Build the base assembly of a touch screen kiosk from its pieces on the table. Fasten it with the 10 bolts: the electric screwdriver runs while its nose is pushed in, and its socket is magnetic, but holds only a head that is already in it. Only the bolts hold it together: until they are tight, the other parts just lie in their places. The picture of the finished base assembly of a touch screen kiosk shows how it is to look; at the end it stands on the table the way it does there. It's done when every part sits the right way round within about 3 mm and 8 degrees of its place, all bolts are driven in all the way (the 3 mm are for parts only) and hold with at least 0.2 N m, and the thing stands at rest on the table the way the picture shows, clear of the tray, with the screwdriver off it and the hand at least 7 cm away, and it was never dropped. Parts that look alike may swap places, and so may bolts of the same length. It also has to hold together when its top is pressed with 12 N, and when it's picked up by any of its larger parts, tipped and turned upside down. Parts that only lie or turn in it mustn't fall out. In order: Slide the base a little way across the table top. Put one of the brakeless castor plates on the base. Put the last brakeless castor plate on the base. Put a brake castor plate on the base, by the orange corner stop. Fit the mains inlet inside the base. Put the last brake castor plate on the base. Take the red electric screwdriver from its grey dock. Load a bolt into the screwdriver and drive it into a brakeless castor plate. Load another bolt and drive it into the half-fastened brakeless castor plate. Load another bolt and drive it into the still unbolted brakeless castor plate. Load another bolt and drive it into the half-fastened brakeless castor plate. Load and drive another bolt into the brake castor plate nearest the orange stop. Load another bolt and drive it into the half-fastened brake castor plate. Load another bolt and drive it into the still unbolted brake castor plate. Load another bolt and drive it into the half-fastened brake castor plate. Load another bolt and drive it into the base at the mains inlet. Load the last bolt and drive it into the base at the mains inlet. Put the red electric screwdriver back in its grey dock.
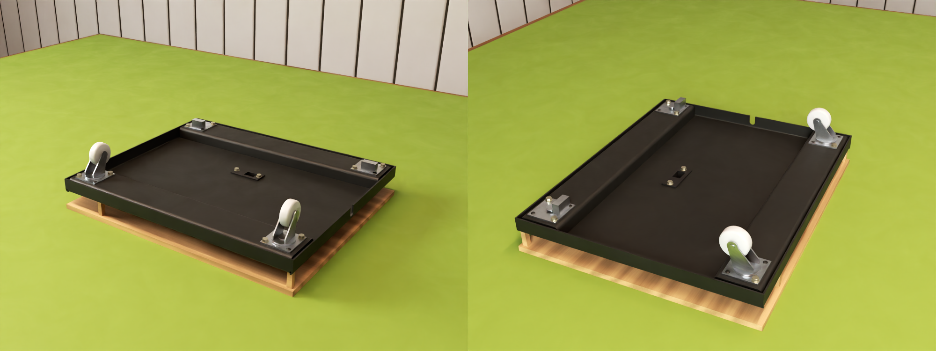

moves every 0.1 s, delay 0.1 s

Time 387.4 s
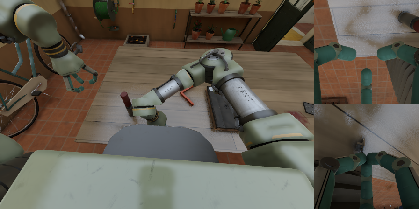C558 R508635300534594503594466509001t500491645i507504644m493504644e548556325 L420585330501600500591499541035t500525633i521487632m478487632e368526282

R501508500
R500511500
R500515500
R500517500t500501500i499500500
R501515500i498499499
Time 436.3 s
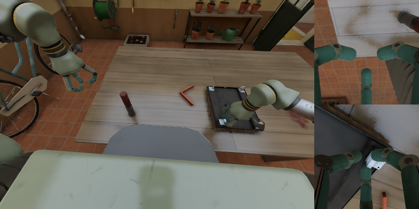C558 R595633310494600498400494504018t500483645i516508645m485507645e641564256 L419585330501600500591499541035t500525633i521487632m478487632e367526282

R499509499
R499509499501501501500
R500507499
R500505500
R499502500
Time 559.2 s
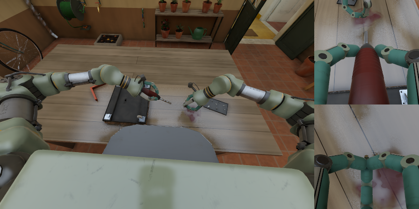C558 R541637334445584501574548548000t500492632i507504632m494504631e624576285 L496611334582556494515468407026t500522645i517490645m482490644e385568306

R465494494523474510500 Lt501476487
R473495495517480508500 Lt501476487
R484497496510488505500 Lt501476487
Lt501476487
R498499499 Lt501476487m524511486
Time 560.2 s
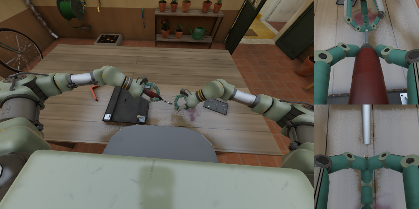C558 R527635332433574503542535584000t500492632i507504632m494504631e621581286 L497612334582556494515468407026t500522645i517490645m482490644e386568306

Lt501476487
Lt501476487
Lt501476487
Lt501476487
Lt501476487
Lt501476487
Lt501476487
Lt501476487m524512486
Lt501476487
Lt501476487
Lt501476487
Lt501476487
Lt501476487
Lt501476487
Lt501476487
Lt501476487
Lt501476487
Lt501476487
Lt501476487
Lt501476487
Lt501476487
Lt501476487
Lt501476487
Lt501476487
Lt501476487
R499498499 Lt501476487
R496496500 Lt501476487
R493493500 Lt501476487
R491492501501499501500 Lt501476487
R491492500 Lt501476487
R493493500 Lt501476487
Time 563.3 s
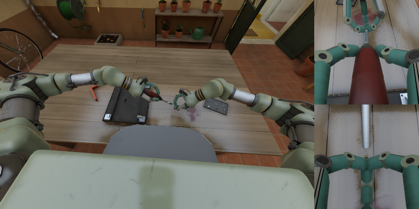C558 R525633332433574503542535584000t500492632i507504632m494504631e620581287 L497612334582556494515468407026t500522645i517490645m482490645e386568306

R495494499 Lt501476487
R497495499 Lt501476487
R497497499 Lt501476487
Lt501476487m524512485
R498499499 Lt501476487
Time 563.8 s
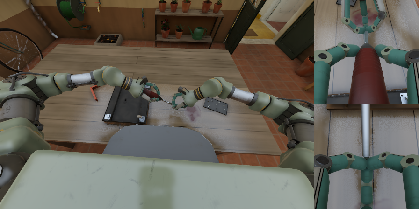C558 R523632332432573503541535584000t500492632i507504632m494504631e619581289 L497612334582556494515468407026t500522645i517490645m482490645e386568306

Lt501476487
Lt501476487
R499500499 Lt501476487
Lt501476487
R499500499500500498500 Lt501476487
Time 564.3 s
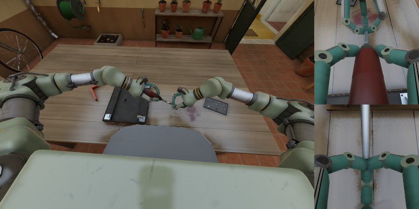C558 R522632332432573503541535584000t500492632i507504632m494504631e619581289 L497612334582556494515468407026t500522645i517490645m482490645e386568306

R499499499500500496500 Lt501476487
R498497498499500493500t500504498i495497496m504497497 Lt501476487
R498496499499500492500i494497496m505497497 Lt501476487
R499496499499500491500t500505497i493496495m506497496 Lt501476487
R500497499500500492500m506496496 L500498499498499499500t501477487
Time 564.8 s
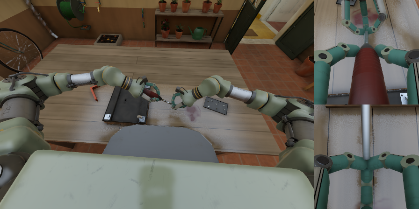C558 R522632332437577503543533584000t500492632i507504632m494504631e617579291 L497612334582557494515468407026t500522645i517490645m482490645e386568306

R500497499500500494500 L500498498493496500500t501477487
R500497499500500496500 L500499498490493500500t501477487
L500499498496498500500t501476487
L501499498506505500500t501477487
Rt500504498i495497496m504497497 L501498498515511499500t501477487
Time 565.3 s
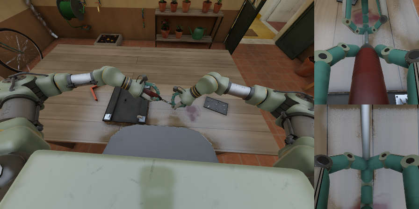C558 R522631332443582502546529584000t500492632i507504632m495503631e616576295 L497612334583556494519461410026t500522645i517490645m482490645e386569306

R499499499t500503498i495497497m503498498 L501498498516511499500t501477487
L500498498506504499500t501477487
L500498498495497500500t501477487
L499497499492495500500t501477487
L498496499t501477487
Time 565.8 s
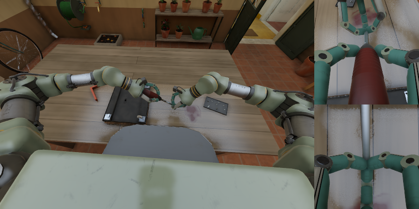C558 R522631332443582502546529584000t500492632i507504632m494504632e616576295 L497612333582556494513471405026t500522645i517490645m482490645e386569306

L495494499t501477487
L492492500t501477487
L488490500t501477487e493493496
L487490500t501477487
Rt500504498m504497497 Lt501476487
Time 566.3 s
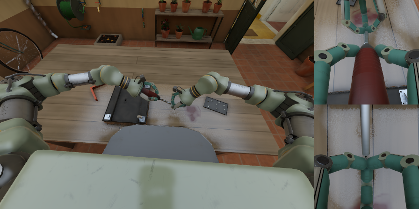C558 R522631332443582502546529584000t500492632i507504632m494504632e616576295 L495610334583556493514468406026t500522645i518490645m482490645e384568305

Rt500504497i494497495m505497496 Lt501477487
R500499499t500505497i493496495m506496496 L502499499t501477487
Lt501477487
Lt501477487i475520480m524513485
Ri492496495 Lt501477487
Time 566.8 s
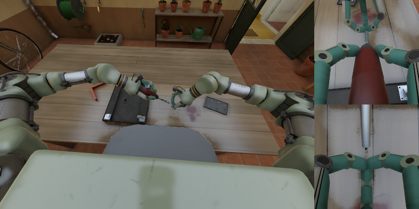C558 R522631332443582502546529584000t500492632i507504632m495503632e616576295 L493609334583556493514468406026t500522645i518490645m482490645e383566304

Rm506496495 Lt501477487
Rt500506496 Lt501477487
Ri492496494 Lt501477487
Lt501477487
Lt501477487
Lt501477487
Lt501477487
Lt501477487
Lt501477487
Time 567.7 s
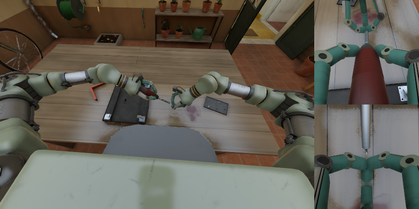C558 R522631332443582502546529584000t500493632i507504633m495503632e616576295 L493609334583556493514468406026t500522645i517490645m482490645e383567304

Lt501477487
Lt501477487
Lt501477487
Lt501477487
Lt501477487
Lt501477488
Lt501477488
Lt501477488
Lt501477488
Lt501477488
Lt501477488
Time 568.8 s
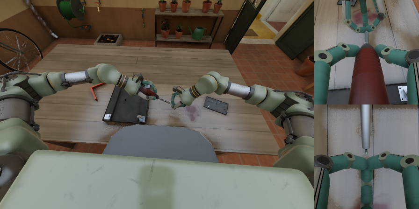C558 R522631332443582502546529584000t500493632i507504633m495503632e616576295 L493609334583556493514468406026t500522645i517490645m482490645e383567304

Lt501477488
Lt501477488
Lt501477488
Lt501477488
Lt501477488
Lt501477488
Lt501477488
Lt501477488
Lt501477488
Lt501477488
Lt501477488
Lt501477488
Lt501477488
Lt501477488
Lt501477488
Lt501477488
Lt501477488
Lt501477488
Lt501477488
Lt501477488
Lt501477488
Lt501477488
Lt501477488
Lt501477488
Lt501477488
Lt501477488
Lt501477488
Lt501477488
Lt501477488
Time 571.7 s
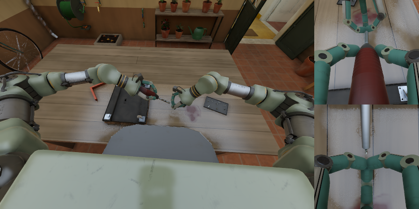C558 R522631332443582502546529584000t500493632i507504633m495503632e616576295 L493609334583556493514468406026t500522645i517490645m482490645e383567304

Lt501477488
Lt501477488
Lt501477488
Lt501477488
Lt501477488
Lt501477488
Lt501477488
Lt501477488
Lt501477488
L499497499t501477488
L497495499t501477488
R503499500498504500500 L493492505499499503500t501477488
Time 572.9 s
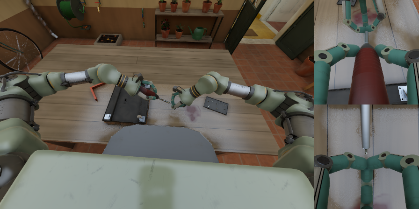C558 R522631332443582502546529584000t500493632i507504633m495503632e616576295 L493609334583556493514468406026t500522645i517490645m482490645e383567304

R507499500493510499500 L488488514496497507500t501477488
R514500502487520498500t500505497i493496495m505497496 L484485528492494513500t501477488
R522501504481530496500m506496496 L482483541489491519500t501477488
R528503505477538496500m505497496 L482481550487489523500t501477488
R532503506476543495500i492496494m506496495 L483480554486487526500t501477488
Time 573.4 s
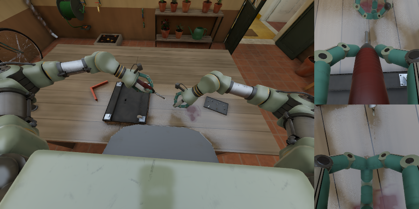C558 R527631334446584503565539565000t500493633i507504633m495503632e617576294 L487605344574567493525462411026t500522645i517490645m482490645e385560307

R533503505475545495500i493496495m505497496 L484481554486485528500t501477488
R532501504476546495500t500502498i496498497m502499498 L485481555487484528500t501477488
R531501503476547496500t500498499i500501499m498501500 L484482556489483528500t501477488
R531502504478547496500t500497500i502501500m497502501 L483482557491482528500t501477488
R530503505478547496500t500497500i502502500m497502501 L483487555493482527500t501477488
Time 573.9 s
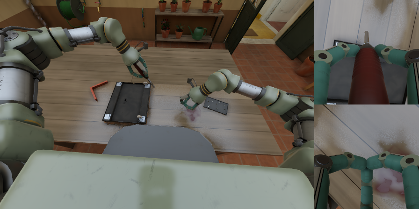C558 R540633336455589504589546497000t500491632i507504632m493504632e621575289 L479599367546588490558462428026t500522645i518490645m482490645e401542320

R530504505479548496500 L485497551494483526500t501477488i475520481
R529503505480548496500i502501500m498501500 L489508541496486521500t501477488
R529502505481549496500t500499500 L492518529498490516500t501477488
R530502506482549496500 L495520516499494510500t501477488
R531502506483549496500m499500500 L495518507500497506500t501477488
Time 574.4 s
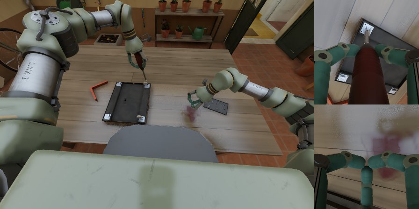C558 R553635338463593506565530430006t500489632i510506633m490506633e623575285 L473601385520597489580478445026t500522645i518490645m482490645e426535328

R531503506484549496500t500499500 L497511501t501477488
R530502506485550497500 L498504499t501477488
R530502506486551497500t500499500i501501500m499501500 Lt501477488
R529502506487551497500t500499500 Lt501477488
R530503505488551497500t500499500m499501500 Lt501477488
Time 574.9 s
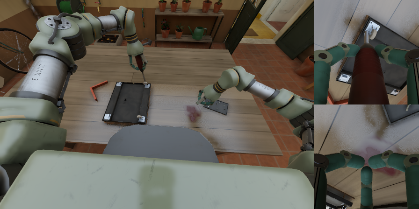C558 R567637342474596508495506400009t500487633i511506633m489506633e626576282 L473605387516598489582481446026t500522645i518490645m482490645e431538329

R530503506489551497500 Lt501477488
R531503506490551497500t500499500i501501500m499500500 Lt501477488
R530503505491551498500 Lt501477488
R530504504492551498500m499500500 Lt501477488
R530504504493552498500 Lt501477488
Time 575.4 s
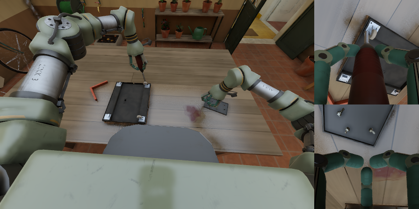C558 R578638344482598509435495424011t500486633i512507633m488507633e627577280 L473606387516598489582481446026t500522645i518490645m482490645e431538329

R530503504493552498500 Lt501477488
R530503505494552498500 Lt501477488
R529505505496551498500 Lt501477488
R529509504497550498500 Lt501477488
R525510503498544498500 Lt501477488m524513485
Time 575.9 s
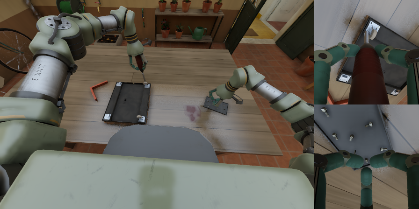C558 R593641347493599510400493496012t500486633i512507633m488507633e627580277 L473606387516598489582481446026t500522645i518490645m482490645e431538329

R519509502499535499500 Lt501477488
R512506501499523499500 Lt501477488
Lt501477488i475519481
Lt501477488
Lt501477488
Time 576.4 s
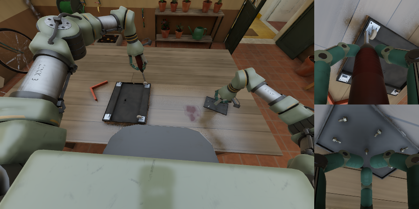C558 R598644348497599510404494529012t500486633i512507633m488507633e627582276 L473605387516598489582481446026t500522645i518490645m482490645e431538329

Lt501477488
Lt501477488
Lt501477488
Lt501477488
Lt501477488
Lt501477488
Lt501477488
Lt501477488
Lt501477488
Lt501477488m524514485
Lt501477488
Lt501477488
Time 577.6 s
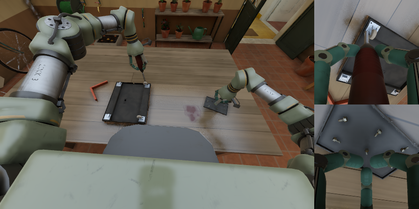C558 R598644348497599510404495529012t500486633i512507633m488507633e627582276 L473605387516598489582481446026t500522645i518490645m483490645e431538329

Lt501477488
Lt501477488
Lt501477488
Lt501477488
Lt501477488
Lt501477488
Lt501477488
Lt501477488
Lt501477488
Lt501477488m524514484
Lt501477488
Lt501477488
Lt501477488
Lt501477488
Lt501477488
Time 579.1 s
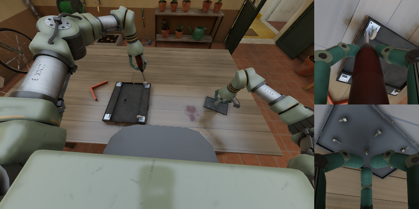C558 R598644348497599510404495529012t500486633i512507633m488507633e627582276 L473605387516598489582481446026t500522645i518490645m482490645e431538329

Lt501477488
Lt501477488
L499499498t501477488
L498501497t501477488
L498505496t501477488
L498507494t501477488
L499508494500499499500t501477488
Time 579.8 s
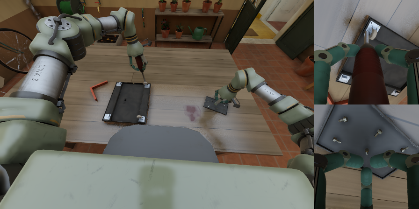C558 R598644348497599510404495529012t500486633i512507633m488507633e627582276 L473607386516598489582481446026t500522645i518490645m482490645e430538329

L499505495t501477488
L499503497t501477488
L499501498t501477488
Lt501477488
L499500498t501477488
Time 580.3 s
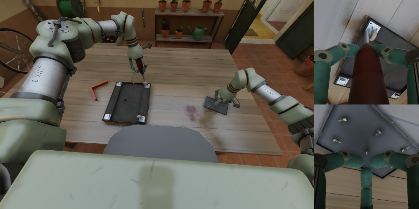C558 R598644349497599510404495529012t500486633i512507633m488507633e627582276 L473610385517598489582480447026t500522645i518490645m482490645e429540329

Lt501477488
L499500497t501477488
Lt501477488
Lt501477488
L498500499t501477488
L497499499t501477488
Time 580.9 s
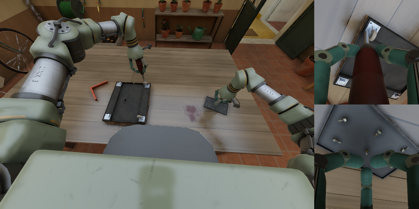C558 R598645349497599510404495529012t500486633i512507633m488507633e627582276 L473610385517598489582480447026t500522645i518490645m483490645e429541329

Lt501477488
L497498499t501477488
L498498498501500501500t501477488
L501498496503500504500t501477488
L505497494505500506500t501477488
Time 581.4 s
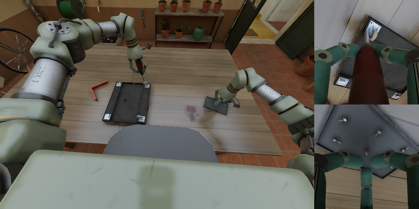C558 R598644349497599510404495529012t500486633i512507633m488507633e627582276 L472611385516598490582481447026t500523645i518491645m483491645e428541329

L508496493506500508500t501477488
L509496492506500509500t501477487
L510497491506500509500t501477488
L509498491506500508500t501477488
L506498493t501477488
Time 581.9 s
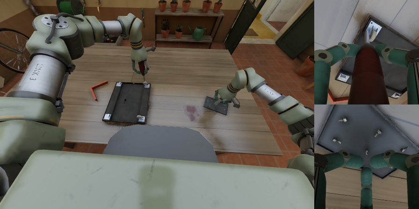C558 R598644349497599510404495529012t500486633i512507633m488507633e627582276 L476610383505600498584495446026t500522645i518491645m483491645e430536329

L503498496502500503500t501477488i474518481
Lt501477488
Lt501477488
L499497498t501477488
Lt501477488
Lt501477488
Lt501477488
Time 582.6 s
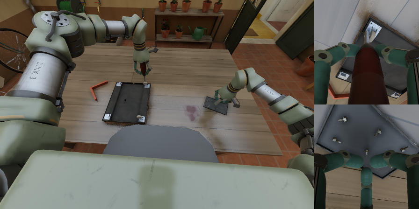C558 R598644349497599510404495529012t500486633i512507633m488507633e627582276 L477610382502600499584498446026t500522645i518491645m483491645e431536329

Lt501477488
Lt501477488
Lt501477488m523514484
Lt501477488
Lt501477488
Lt501477488
Lt501477488
Lt501477488
Lt501477488
Lt501477488
Lt501477488
Lt501477488
Lt501477488
Lt501477488
Lt501477488
Lt501477488
Lt501477488
Lt501477488
Lt501477488
Lt501477488
Lt501477488
Lt501477488
Lt501477488
Lt501477488
Lt501477488
Lt501477488
Lt501477488
Lt501477488
Lt501477488
Lt501477488
Lt501477488
Lt501477488
Lt501477488
Lt501477488
Lt501477488
Lt501477488
Lt501477488
Lt501477488
Lt501477488
Lt501477488i474517481
Lt501477488
Lt501477488
Lt501477488
Lt501477488
Lt501477488
Lt501477488
Lt501477488
Lt501477488
Lt501477488
Lt501477488
Lt501477488
Lt501477488
Lt501477488
Lt501477488
Lt501477488
Lt501477488
Lt501477488
Lt501477488
Lt501477488
Lt501477488
Lt501477488
Lt501477488
Lt501477488
Lt501477488
Lt501477488
Lt501477488
Lt501477488
Lt501477488
Lt501477488
Lt501477488
Lt501477488
Lt501477488
Lt501477488
Lt501477488
Lt501477488
Lt501477488
Lt501477488
Lt501477488
Lt501477488
Lt501477488
Lt501477488
Lt501477488
Lt501477488
Lt501477488
Lt501477488
R499500499 L499499499t501477488
R499503500 L500501499t501477488
R499508501 L500503499t501477488
R499511501501500500500 L499506499t501477488i474518481
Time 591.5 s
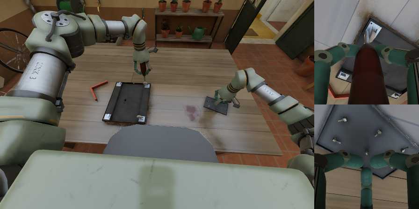C558 R598645349497599510404495529012t500486633i512507633m488507633e626582276 L477611382502600499584498446026t500522645i518490645m483491645e431536329

R499512501 L498508498t501477488
R499510500 L498508498t501477488
R499507500 L498507498t501477488
R499505499 Lt501477488
Lt501477488
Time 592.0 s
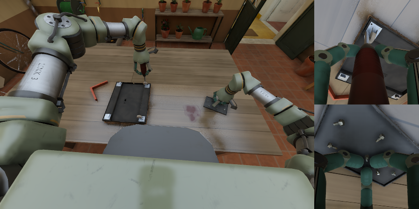C558 R598650350497599511404494529012t500486633i512507633m488507633e625585277 L477612383502600500584498446026t500522645i517490645m482491644e431537330

L499506499t501477488m523513485
Rt500501501i499499501m502499500 L499506499t501477488
Rt500501500i499499500m502499499 Lt501477488
Rt500503499i496497498m505497497 Lt501477488
Rt500505497i494496496m507496495 L499506499t501477488
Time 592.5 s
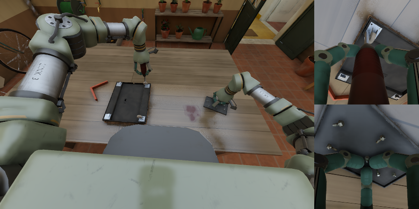C558 R598650350497599511404494529009t500487632i511507632m489506633e625585277 L477612383502600499584498446026t500522645i517490645m482491645e431537330

Ri494496496 Lt501477488
Rm505498497 L499506498t501477488
Rt500501500i498499499m502499499 L498506498t501477488
Rt500500501i499499500m501500501 Lt501477488
L498506498t501477488
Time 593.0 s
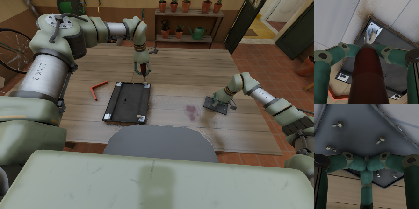C558 R598651350497599511404494529000t500491630i507504630m494503629e625585277 L477612383502600499584498446026t500522645i517490645m482491645e431537330

R500498499t500501501 Lt501477488
R500497499i498499499 Lt501477488
R500494499m502499499 Lt501477488
R499491499t500501500 L498506498t501477488
R499487499i497498499 Lt501477488
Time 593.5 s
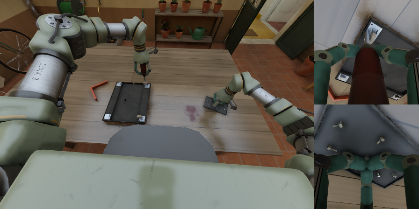C558 R598650349497599511404494529000t500491631i507504631m494504631e625585277 L477612383502600499584498446026t500522645i517490645m482491645e431537330

R499485499t500502499 Lt501477488
R499484499 Lt501477488
R499486499 L498506498t501477488
R498490500m503499499 Lt501477488
R498494500 Lt501477488
